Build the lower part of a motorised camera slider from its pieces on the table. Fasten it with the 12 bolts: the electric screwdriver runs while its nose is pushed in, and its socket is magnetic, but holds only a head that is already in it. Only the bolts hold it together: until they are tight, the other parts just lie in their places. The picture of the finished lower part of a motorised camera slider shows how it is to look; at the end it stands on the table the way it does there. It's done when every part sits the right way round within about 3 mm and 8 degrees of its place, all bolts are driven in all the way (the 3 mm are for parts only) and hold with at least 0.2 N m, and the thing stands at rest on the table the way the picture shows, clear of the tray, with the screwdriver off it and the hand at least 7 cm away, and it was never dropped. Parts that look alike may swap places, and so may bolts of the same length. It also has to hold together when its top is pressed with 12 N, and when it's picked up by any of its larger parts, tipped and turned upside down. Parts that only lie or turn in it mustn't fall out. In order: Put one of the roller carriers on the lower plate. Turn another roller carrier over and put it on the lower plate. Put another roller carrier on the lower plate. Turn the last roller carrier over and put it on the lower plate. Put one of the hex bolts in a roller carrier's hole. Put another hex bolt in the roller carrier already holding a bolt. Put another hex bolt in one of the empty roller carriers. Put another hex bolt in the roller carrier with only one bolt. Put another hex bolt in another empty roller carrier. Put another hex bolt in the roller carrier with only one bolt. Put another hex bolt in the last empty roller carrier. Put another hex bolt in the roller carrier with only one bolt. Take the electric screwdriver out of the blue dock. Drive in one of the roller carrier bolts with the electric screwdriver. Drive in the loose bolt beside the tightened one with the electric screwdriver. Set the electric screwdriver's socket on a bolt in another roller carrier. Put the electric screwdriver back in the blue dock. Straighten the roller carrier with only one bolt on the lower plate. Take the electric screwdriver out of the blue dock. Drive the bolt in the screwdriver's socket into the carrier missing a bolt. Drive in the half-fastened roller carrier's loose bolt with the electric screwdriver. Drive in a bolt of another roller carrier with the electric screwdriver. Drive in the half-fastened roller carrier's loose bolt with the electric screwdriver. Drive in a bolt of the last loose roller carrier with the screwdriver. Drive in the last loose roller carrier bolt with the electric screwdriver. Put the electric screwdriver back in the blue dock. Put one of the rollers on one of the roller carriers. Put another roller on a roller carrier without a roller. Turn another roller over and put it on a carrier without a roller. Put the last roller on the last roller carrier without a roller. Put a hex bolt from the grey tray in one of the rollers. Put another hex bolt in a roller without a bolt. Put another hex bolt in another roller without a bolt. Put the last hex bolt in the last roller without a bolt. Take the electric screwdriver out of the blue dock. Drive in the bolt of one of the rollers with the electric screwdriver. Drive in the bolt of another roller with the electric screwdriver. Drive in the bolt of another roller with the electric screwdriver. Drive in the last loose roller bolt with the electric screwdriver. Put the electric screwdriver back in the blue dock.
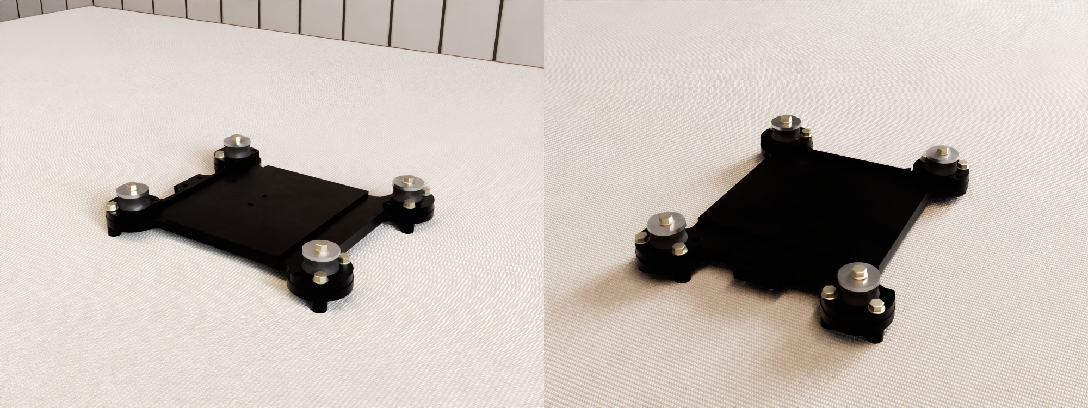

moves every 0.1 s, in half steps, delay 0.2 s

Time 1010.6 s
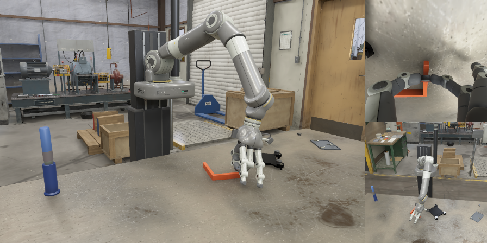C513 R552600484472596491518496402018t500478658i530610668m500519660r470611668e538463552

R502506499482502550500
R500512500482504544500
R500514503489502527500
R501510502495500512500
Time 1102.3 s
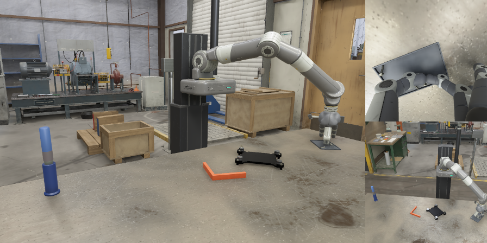C513 R690605589503600507550492587000t500488658i530614665m500508660r470615665e606481586

Rt500499500i500502498m500500499r500501499
Rt500497500i500506495m500503500r500505496
Rt500495500i500510492m500506500r500509493
Rr500508493
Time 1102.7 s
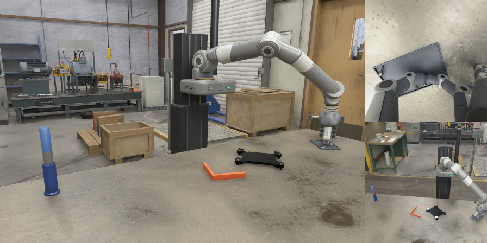C513 R690605589503600507550492587000t500488658i530615665m500509659r470615664e606481586

hold
Rr500501499
Ri500501499r500505496
Rr500505496
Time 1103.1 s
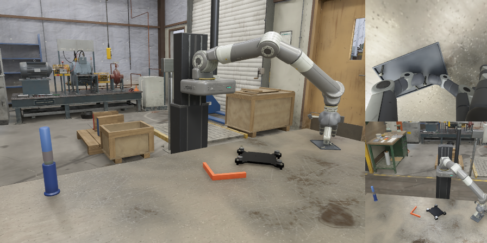C513 R691605589503600507550492587007t500484658i530624658m500514660r470621661e606481586

Rr500503497
hold
hold
Rr500503497
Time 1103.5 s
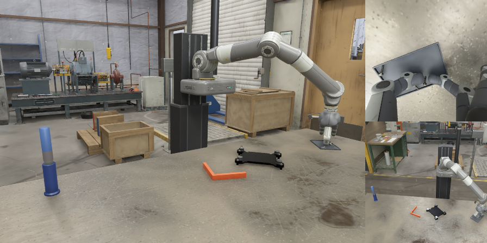C513 R691605589503600507550492587007t500484657i530625657m500514660r470623659e606481586

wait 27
R500492500
R500480500
R500468497500492500500
R502464490498480501500
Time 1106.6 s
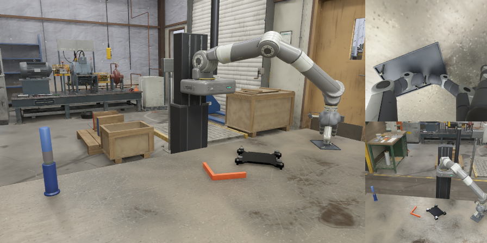C513 R691604589504600507549492587007t500484657i530625657m500514660r470622659e605481586

R507470481498468501500
R509480477498458501500
R509488474498454501500
R508492475497452500500
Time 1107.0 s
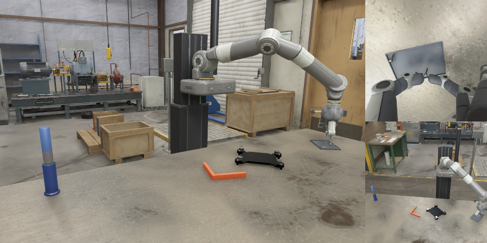C513 R692596585502600506528494596007t500484657i530625657m500514660r470622659e605478586

R506494479497460500500
R506496485498472501500
R504496492500484500500
hold
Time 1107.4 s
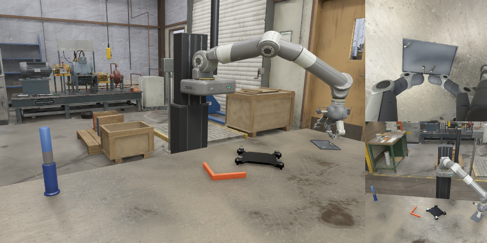C513 R693595581500600505500495600007t500484657i530625657m500514660r470622659e605480586

hold
hold
hold
hold
hold
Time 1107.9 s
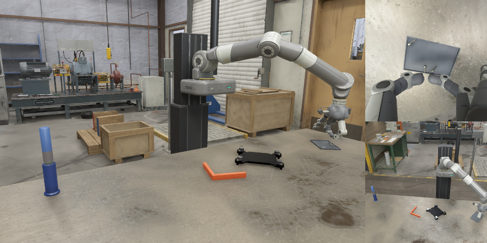C513 R693595580500600505495495600007t500484657i530625657m500514660r470622659e606481586

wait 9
R497508500e496510495
R494520500
R492528499
R492528499
R493528501
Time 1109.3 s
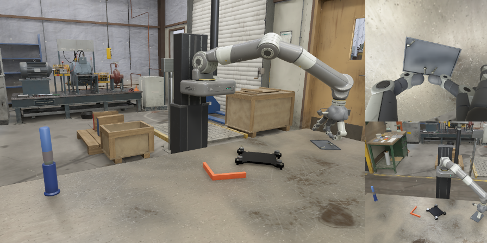C513 R693598580500600505495495600007t500484657i530625657m500514660r470622659e605483585

R497522500
R499516498
R499514498
R500508500
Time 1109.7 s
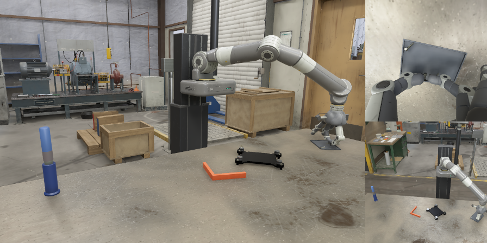C513 R692603580500600505495495600007t500484657i530625657m500514660r470622659e606486585

hold
R500500500
hold
Rr500502498
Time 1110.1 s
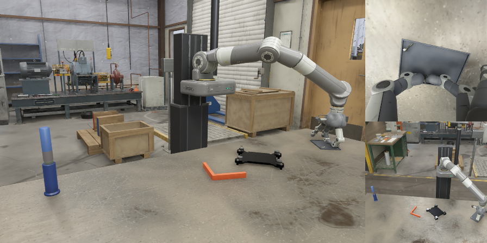C513 R692605580500600505495495600007t500484657i530625657m500514660r470622659e606487585

Rt500505500m500496500
hold
Rm500496500r500503497
Rt500499500m500499500
Rt500500499i500497503m500498499r500502498
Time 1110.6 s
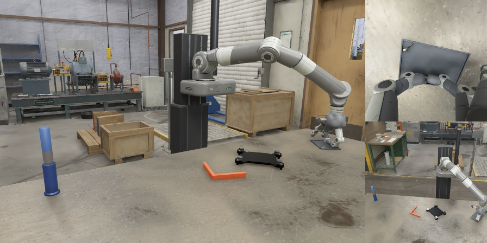C513 R691605580500600505495495600002t500487658i530625657m500512660r470621660e606487585

Ri500494505r500500499
Ri500493506m500498499r500499500
hold
Rt500501500i500495503r500502498
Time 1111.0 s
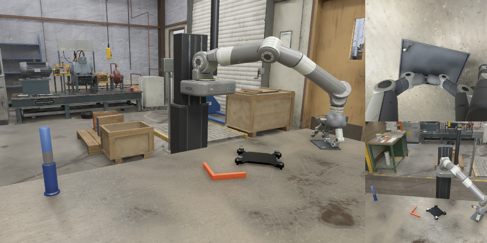C513 R691605580500600505495495600002t500486657i530620661m500512660r470617663e606487585

Ri500497503
Rr500504497
Ri500499501
Ri500502498
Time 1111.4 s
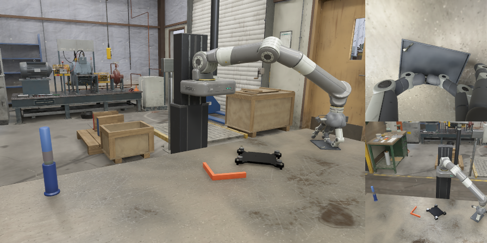C513 R691605580500600505495495600002t500486658i530617664m500511660r470615665e606487585

hold
hold
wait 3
R500498500t500502499m500497499
R500486500i500503497r500499501
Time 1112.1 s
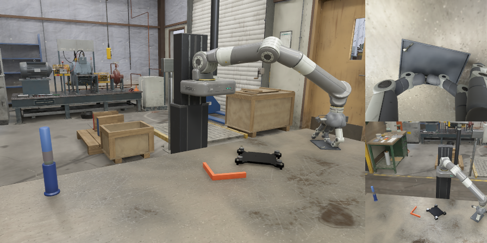C513 R691605580500600505495495600002t500486658i530614666m500511660r470619662e606487585

R497472500i500502498r500497502
R484458493498496507500i500501499
R466448482497492515500r500497502
R450448472499486524500m500496498r500495503
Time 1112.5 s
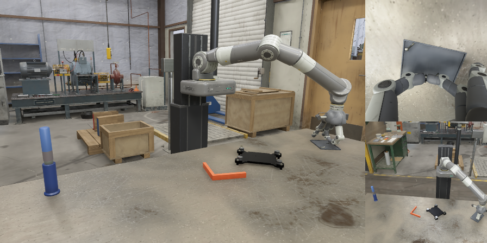C513 R691601580499600505495495600002t500486658i530611668m500511660r470616664e605485585

R436452465499482530500r500494504
R428460461496480535500i500503497r500494504
R424468462494478536500r500494504
R421476459493478538500e510492515
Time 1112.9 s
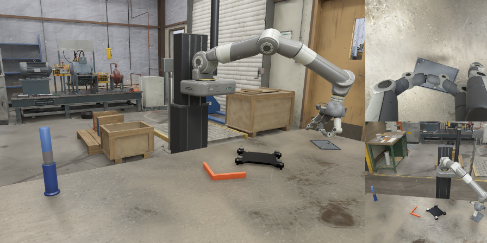C513 R676589572477597501482495598002t500486658i530610669m500511660r470610668e605477587

R417482458490478537500
R416492456490478537500r500498501
R415498459488478539500
R417502460485476539500
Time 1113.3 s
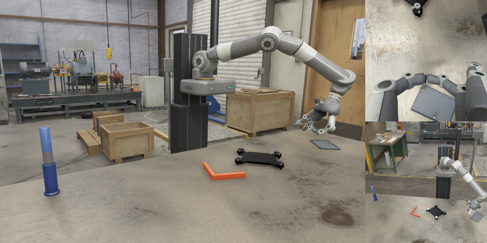C513 R660585563456590491469495595002t500486658i530608670m500511660r470606671e606474589

R415504459483476535500
R417504460482478534500e509502514
R420504461483478533500
R426508465483480530500
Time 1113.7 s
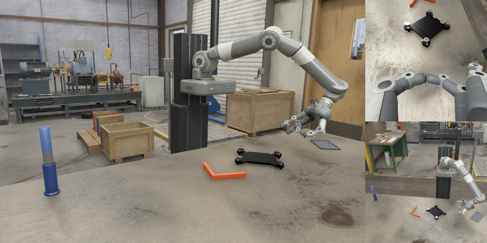C513 R641585554438573473454494589002t500486658i530608670m500511660r470605671e608473592

R433510470484482527500
R440514472484482524500
R444516471485484523500
R447516474486486520500
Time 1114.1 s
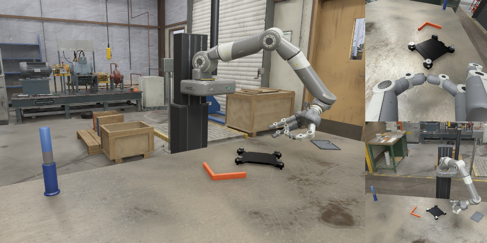C513 R623586545429553453441494581002t500486658i530608670m500511660r470605671e611474596

R452516478486486517500e508520504
R454516479487486516500
R454516479487488516500t500503499
R464512486489490512500
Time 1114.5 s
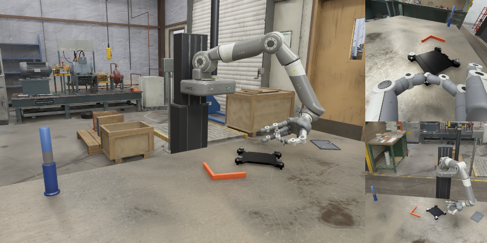C513 R613589540429539442435493575002t500486658i530608670m500511660r470605671e612478597

R477508491492494506500
R489502493
hold
hold
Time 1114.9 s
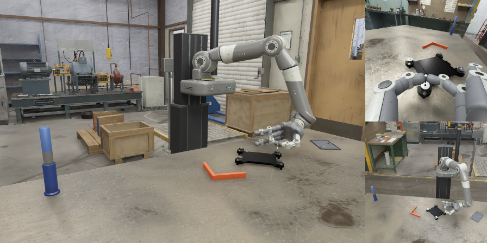C513 R606591537430530435431493572002t500486658i530608670m500511660r470605671e614482598

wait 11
Rm500497499
hold
hold
Rt500502498
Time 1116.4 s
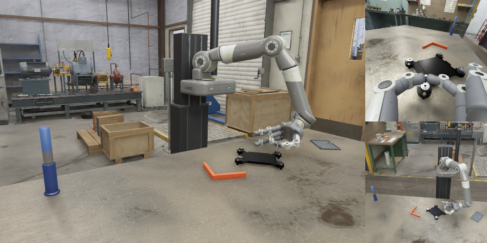C513 R606591537430530435431493572002t500486658i530608670m500511660r470605671e614482598

hold
hold
R500504503
R501508504
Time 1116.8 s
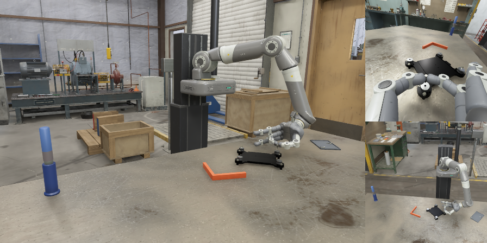C513 R606591537430530435431493572002t500487658i530608670m500511660r470605671e614482598

R503508503m500496498
R501506502
hold
hold
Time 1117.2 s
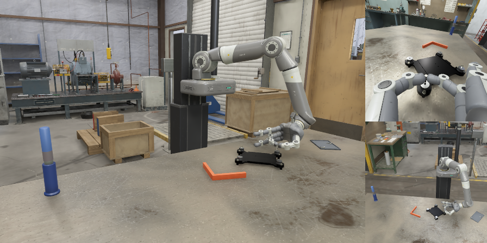C513 R607593537430530435431493572002t500487658i530608670m500511660r470605671e615483598

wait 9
Rt500502499
R501500502
hold
hold
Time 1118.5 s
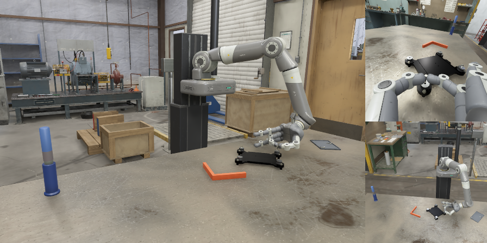C513 R607593537430530435431493572002t500486658i530608670m500511660r470605671e615483598

hold
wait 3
R500506500
R500510500
R500508500
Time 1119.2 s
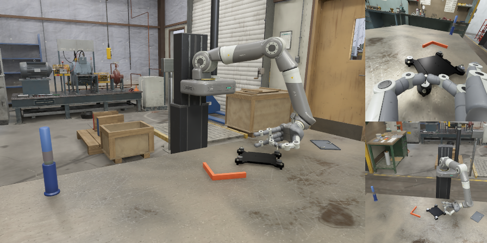C513 R607593538430530435431493572002t500486658i530608670m500511660r470605671e615483598

hold
hold
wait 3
Rt500501500i500503498m500498499
Rt500499500i500501500m500499500
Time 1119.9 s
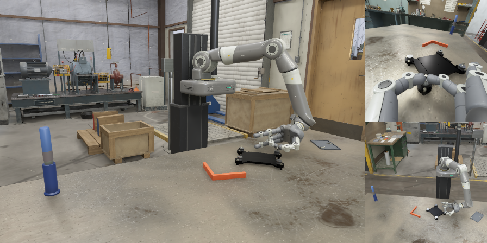C513 R607595538430530435431493572002t500486658i530608670m500511660r470605671e615485598

Rt500498500m500502500
Rt500497500m500503500
Rt500496500i500502498m500506500r500502499
Ri500509493r500511493
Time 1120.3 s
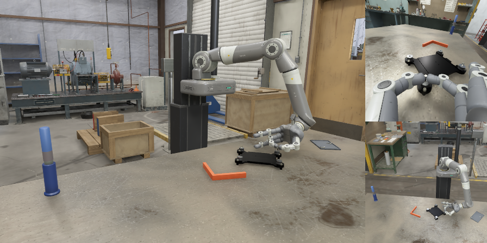C513 R607595538430530435431493572003t500485658i530608670m500512660r470605671e615485598

Ri500513491m500503500r500515490
Ri500513490r500514489
Rt500499500i500509493r500509492
Ri500505496r500505496
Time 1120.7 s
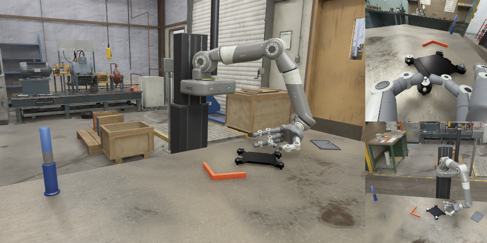C513 R607595538430530435431493572011t500482658i530619662m500517660r470619662e615485598

Ri500503498r500503497
Rr500503497
Rr500505496
Ri500501499r500505496
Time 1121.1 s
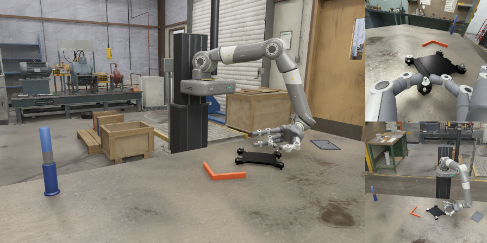C513 R607595538430530435431493572012t500482658i530624658m500517660r470618663e615485598

Ri500502498
Rr500505496
hold
Ri500503497
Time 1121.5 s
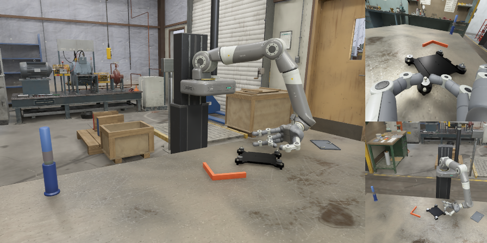C513 R607595538430530435431493572012t500481658i530623659m500517660r470623659e615485598

Rr500502498
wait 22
R499496498
R499484498
R503470500500504500500
R514464507503518497500
R522466513506536492500
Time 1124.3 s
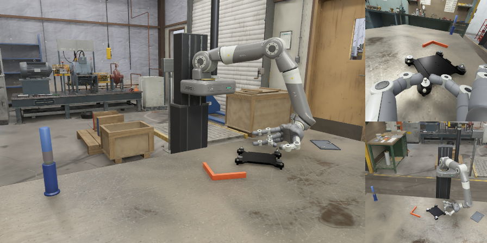C513 R607593537430530435431493572012t500481658i530623659m500517660r470623659e615483598

R529476515507546489500
R531484515505552488500t500501500i500502498m500499500r500502498
R531488515504554486500t500502499i500501499m500496498r500501499
R530490517504552486500t500505498i500498502m500492496r500497502
